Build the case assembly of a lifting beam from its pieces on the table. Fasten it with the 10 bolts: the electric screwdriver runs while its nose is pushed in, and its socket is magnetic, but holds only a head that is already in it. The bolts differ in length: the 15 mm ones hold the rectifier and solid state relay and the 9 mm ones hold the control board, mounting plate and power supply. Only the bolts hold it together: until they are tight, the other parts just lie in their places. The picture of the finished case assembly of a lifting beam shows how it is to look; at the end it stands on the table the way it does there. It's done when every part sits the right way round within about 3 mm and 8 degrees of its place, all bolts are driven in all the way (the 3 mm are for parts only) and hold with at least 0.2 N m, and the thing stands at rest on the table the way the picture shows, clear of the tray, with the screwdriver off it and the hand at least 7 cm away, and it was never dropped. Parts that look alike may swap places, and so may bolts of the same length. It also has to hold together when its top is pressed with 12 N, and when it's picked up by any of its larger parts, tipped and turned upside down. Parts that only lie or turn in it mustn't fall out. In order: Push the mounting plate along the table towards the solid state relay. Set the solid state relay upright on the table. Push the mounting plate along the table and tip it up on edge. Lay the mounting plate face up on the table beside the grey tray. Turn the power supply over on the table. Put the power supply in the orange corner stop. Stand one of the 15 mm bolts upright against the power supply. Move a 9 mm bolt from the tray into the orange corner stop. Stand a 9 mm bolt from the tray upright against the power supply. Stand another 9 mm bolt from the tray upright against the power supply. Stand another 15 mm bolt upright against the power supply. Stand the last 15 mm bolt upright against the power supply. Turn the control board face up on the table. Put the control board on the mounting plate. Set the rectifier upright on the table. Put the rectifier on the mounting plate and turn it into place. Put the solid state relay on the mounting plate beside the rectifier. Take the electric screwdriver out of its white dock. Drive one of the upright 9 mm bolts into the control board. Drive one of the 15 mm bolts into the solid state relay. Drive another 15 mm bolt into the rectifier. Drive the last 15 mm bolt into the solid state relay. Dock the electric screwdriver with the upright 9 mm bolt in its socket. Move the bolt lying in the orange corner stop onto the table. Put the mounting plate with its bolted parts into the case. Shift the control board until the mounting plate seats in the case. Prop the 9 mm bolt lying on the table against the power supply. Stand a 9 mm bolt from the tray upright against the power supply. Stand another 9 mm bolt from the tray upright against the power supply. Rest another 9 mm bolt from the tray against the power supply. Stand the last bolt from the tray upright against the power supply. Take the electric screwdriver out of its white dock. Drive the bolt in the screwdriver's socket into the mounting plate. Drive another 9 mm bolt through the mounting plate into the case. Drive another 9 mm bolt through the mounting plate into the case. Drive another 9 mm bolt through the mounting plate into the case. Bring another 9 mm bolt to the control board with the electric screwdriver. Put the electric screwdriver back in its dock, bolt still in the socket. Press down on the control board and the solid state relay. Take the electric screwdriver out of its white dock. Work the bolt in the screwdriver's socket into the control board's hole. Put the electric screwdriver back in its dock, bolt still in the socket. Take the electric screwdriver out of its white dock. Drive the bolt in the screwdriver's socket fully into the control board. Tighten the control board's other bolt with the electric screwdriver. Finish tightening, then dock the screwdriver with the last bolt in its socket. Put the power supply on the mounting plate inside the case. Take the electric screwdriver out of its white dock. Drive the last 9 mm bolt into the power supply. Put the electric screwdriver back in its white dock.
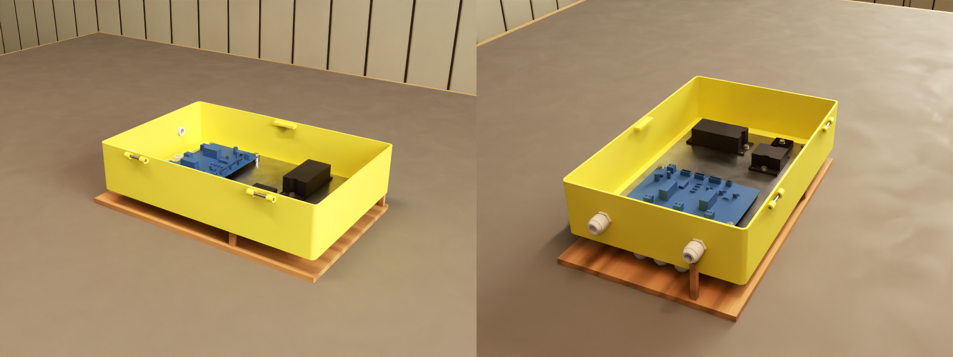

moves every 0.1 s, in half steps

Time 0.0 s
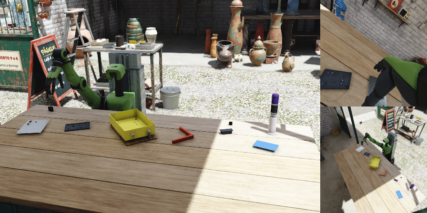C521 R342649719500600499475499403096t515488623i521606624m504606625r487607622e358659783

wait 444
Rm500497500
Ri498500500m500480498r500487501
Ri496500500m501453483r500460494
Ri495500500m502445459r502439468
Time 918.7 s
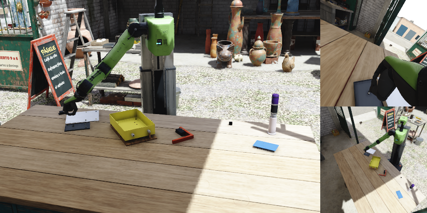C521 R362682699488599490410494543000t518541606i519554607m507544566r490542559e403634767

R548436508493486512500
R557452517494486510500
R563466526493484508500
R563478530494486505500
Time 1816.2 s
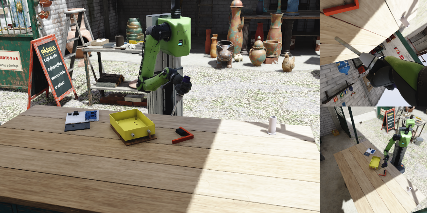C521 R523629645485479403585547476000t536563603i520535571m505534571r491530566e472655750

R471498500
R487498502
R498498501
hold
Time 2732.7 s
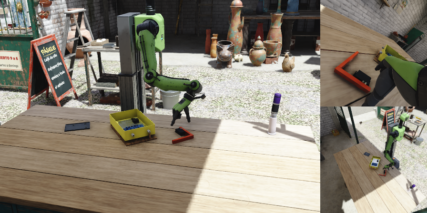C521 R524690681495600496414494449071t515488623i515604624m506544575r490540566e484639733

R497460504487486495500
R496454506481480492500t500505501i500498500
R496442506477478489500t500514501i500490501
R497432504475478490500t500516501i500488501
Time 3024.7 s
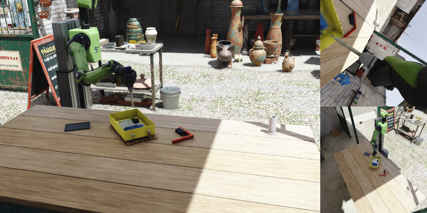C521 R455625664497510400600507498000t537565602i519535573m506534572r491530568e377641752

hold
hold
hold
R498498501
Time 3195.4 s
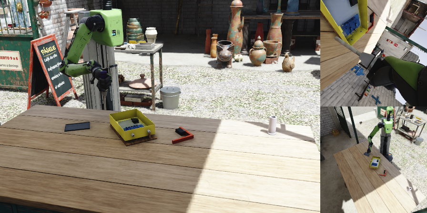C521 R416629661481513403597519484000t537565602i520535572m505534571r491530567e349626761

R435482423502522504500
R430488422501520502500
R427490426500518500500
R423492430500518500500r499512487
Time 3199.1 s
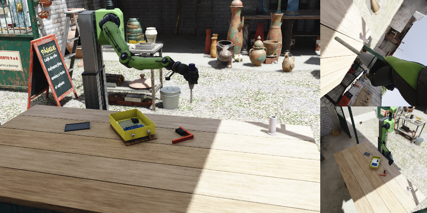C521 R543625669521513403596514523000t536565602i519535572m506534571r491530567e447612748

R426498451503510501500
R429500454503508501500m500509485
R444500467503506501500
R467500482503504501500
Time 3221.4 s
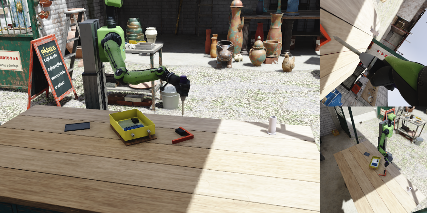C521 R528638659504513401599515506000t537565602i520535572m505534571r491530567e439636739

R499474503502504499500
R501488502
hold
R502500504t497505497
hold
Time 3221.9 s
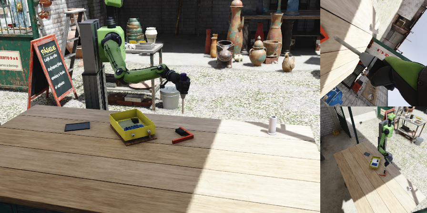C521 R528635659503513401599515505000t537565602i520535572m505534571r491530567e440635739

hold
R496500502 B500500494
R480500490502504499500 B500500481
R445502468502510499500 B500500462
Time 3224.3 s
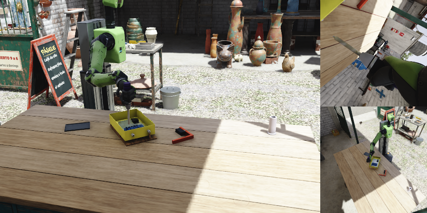C521 R450635626467513406594515469000t536565602i519535572m505534571r491530566e396635732

hold
R510500506
R524498518502496499500
R540496534500492500500
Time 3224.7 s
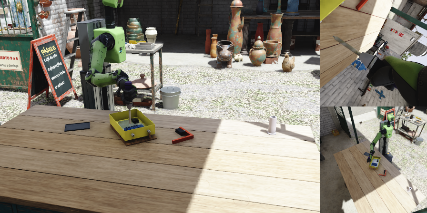C521 R453634628469513406595515471000t536565602i519535572m505534571r491530566e397635732

R554494548501490502500t498504498i503510483
R560494558501488502500
R568498565502486499500
R569508571502484499500
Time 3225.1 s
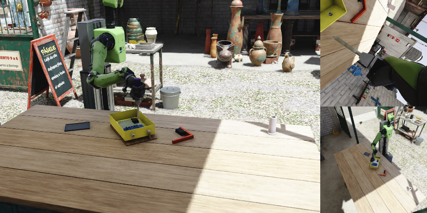C521 R465634639478512403597515480000t537565602i520535572m505534571r491530566e398639734

R564516574502482499500
R555528569502482499500
R541544554503482496500
R528554536504484498500
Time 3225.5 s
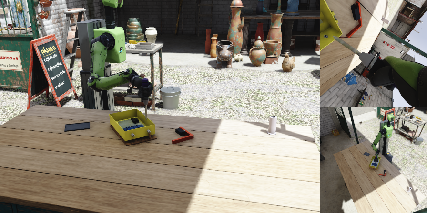C521 R475640651490513401599515492000t537565602i520535572m505534571r491530566e398645738

R515556517502488499500
R508550507502490499500
R504540505502492499500
R504530505
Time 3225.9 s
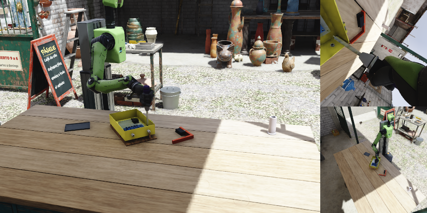C521 R477649652496513401599514498000t537565602i520535572m505534571r491530566e396649740

R503522505503496501500
R503516505
R501510506i502510483
R501504506502498499500
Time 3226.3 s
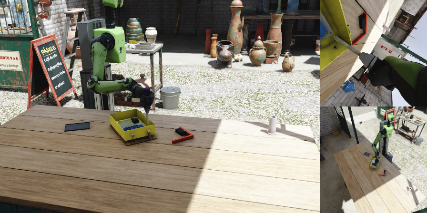C521 R477652652497513401599515499000t537565602i520535572m505534571r491530566e396650741

Rm500509486
hold
hold
hold
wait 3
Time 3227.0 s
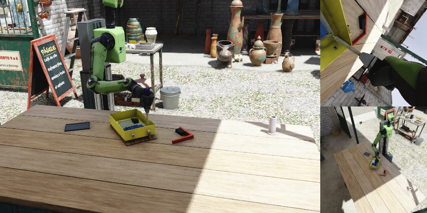C521 R477652652498513401599514499000t537565602i520535572m505534571r491530566e396650741

hold
Rt497503498
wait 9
Rt498504499
hold
hold
hold
hold
hold
Rt497505497
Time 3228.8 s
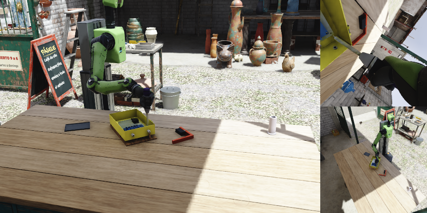C521 R477652652498513401599514499000t537565603i520535572m505534571r491530566e396650741

hold
hold
hold
hold
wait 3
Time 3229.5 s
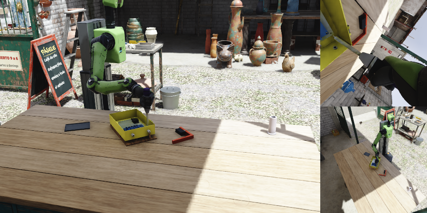C521 R477652652498513401599514499000t537565602i520535572m505534571r491530566e396650741

Rt497505497
hold
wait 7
R505502506
R508504507500498500500t498505497
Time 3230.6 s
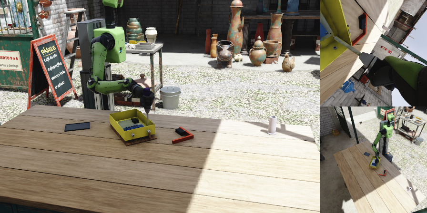C521 R478652652498513401599514500000t536565602i520535572m505534571r491530566e396650741

R507506506
R502506504500498500500
R500506504502498499500
R501508506
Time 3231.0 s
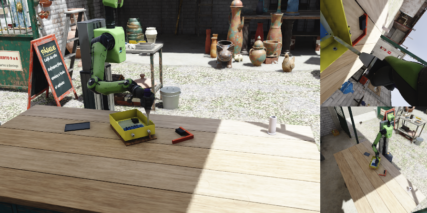C521 R478653652499512401599514501000t537565602i520535572m505534571r491530566e397650741

R501510506
R501510506503498501500
hold
hold
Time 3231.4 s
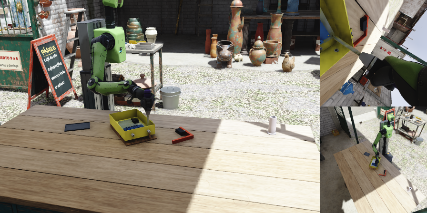C521 R479655652500513401599514502000t537566601i520535572m505534571r491530566e396651742

hold
Ri503510484
Rt497504497
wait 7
R499500503
Rt498504499
Ri502510483
hold
hold
hold
hold
hold
hold
Rt497504497
hold
hold
hold
hold
hold
R502502504
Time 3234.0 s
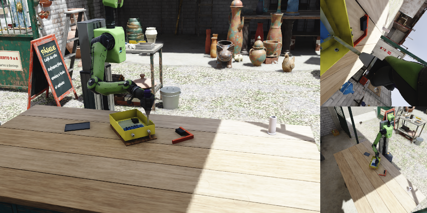C521 R478655652500513401599514501000t536565601i520535572m505534571r491530566e396651742

R502504504
hold
R500504504
Rm501508485
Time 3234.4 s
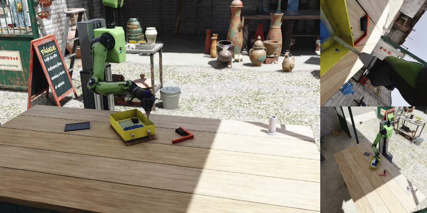C521 R479655652500513401599514502000t536565601i520535572m505534571r491530566e397651742

R501504506
R501506506
Rt497503499
R501508502500498500500
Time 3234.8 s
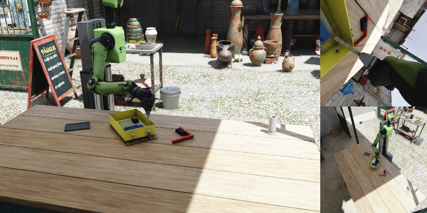C521 R479656653500513401599514502000t536565601i520535572m506534571r491530566e397651742

R500508500
Rm500509485
hold
hold
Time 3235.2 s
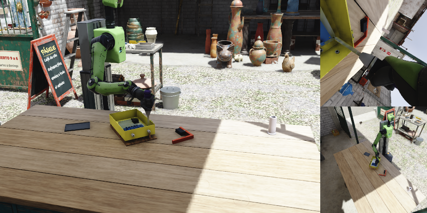C521 R479656653501513401599514503000t536565602i519535572m506534571r491530566e396651742

hold
Rt498504498
R499504494501500502500r499512489
hold
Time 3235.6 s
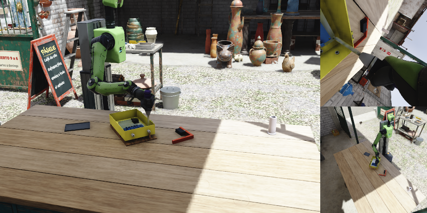C521 R479656654501513401599514503000t536565602i519535572m506534571r491530566e396651742

hold
hold
hold
Rm500509486
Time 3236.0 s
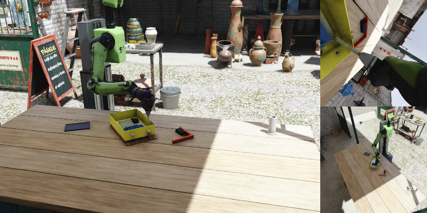C521 R479656654501513401599514503000t536565602i519535572m506534571r491530567e396651742

hold
hold
R498502492
Rm500508485
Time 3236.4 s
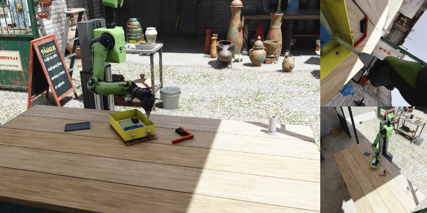C521 R479656654501513401599514503000t536565602i519535572m505534571r491530567e396651742

Rr499511488
hold
hold
hold
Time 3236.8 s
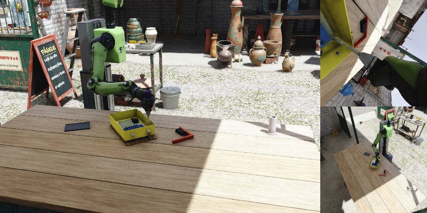C521 R479656654501513401599514503000t536565602i519535572m505534571r491530567e396651742

Ri503511484
R498498492t498505497
R498492492r499511487
R498488490501502502500t498502499m501508485
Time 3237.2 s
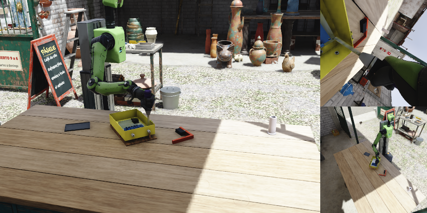C521 R479656654500513401599514502000t537565602i520535572m505534571r491530567e396651742

R498486490t498501500
R499484494500502500500
R497478499498502501500
R499482503t498502499
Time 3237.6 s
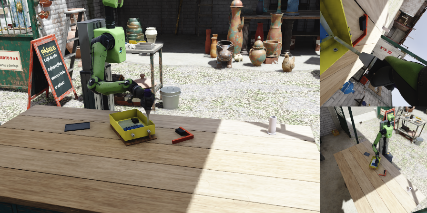C521 R478653652498513401599515500000t537564603i520535571m506534571r491530566e397650741

R499492503500500500500
hold
Rm500508484
Ri502511485
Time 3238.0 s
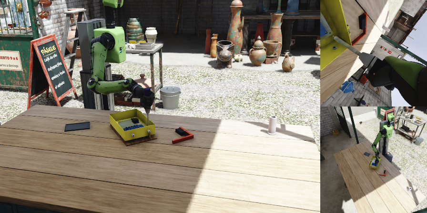C521 R478652652498512401599515500000t537563603i520534571m506534571r491530566e397650741

hold
hold
hold
hold
R501500506
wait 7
Ri501511485
hold
hold
Rt497503499
hold
Rt497503498
Rt497504498
Ri502512486
Rt497504498
hold
Rt496504497
hold
Rt497505497i503511485
hold
Rt498504499
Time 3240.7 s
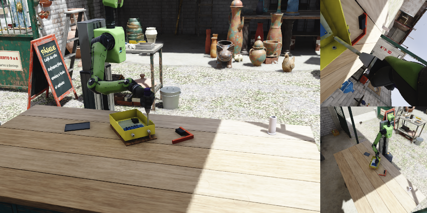C521 R478652652498512401599515500000t535564603i520535572m505534571r491530566e397650741

Rt499502500
Rt499501500
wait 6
Rr498511488
hold
hold
R503502505
R503506505502498499500
Ri502512486
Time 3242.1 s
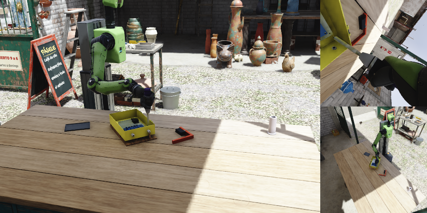C521 R479653652499512401599514500000t536563603i520535572m505534571r491530566e397650741

R501506506
R501506506r499511488
R501508506502498499500
R500508504
